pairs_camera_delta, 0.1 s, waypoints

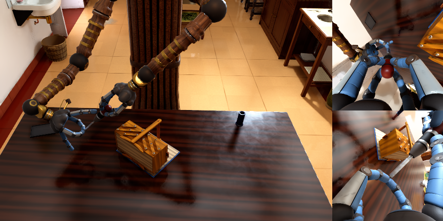R -427 112 1466, 83 45 33, 7 50 -86, 0, tips 0 -7 162, 138 0 164, -1 7 162, -138 0 164. L -300 -3 1407, -74 60 29, 57 35 74, 28, tips 0 23 177, 22 0 177, 0 -24 178, -24 0 178. Base. Camera 1982, 2 -75 -66

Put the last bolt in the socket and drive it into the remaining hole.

R: position x=+0 y=+0 z=+0 thumb thumb_x=+0 thumb_y=+2 thumb_z=-2 index index_x=-1 index_y=+0 index_z=+1 middle middle_x=+1 middle_y=-3 middle_z=-2 ring ring_x=+1 ring_y=+0 ring_z=+0 | L: position x=+1 y=+0 z=-1 rotation rx=-9.3 ry=+8.1 rz=+4.5 grip=-14 thumb thumb_x=+3 thumb_y=-28 thumb_z=-18 index index_x=-38 index_y=+0 index_z=-27 middle middle_x=+0 middle_y=+43 middle_z=-31 ring ring_x=+37 ring_y=-1 ring_z=-26 | base forward=+0 left=+0 turn_left=+0.0
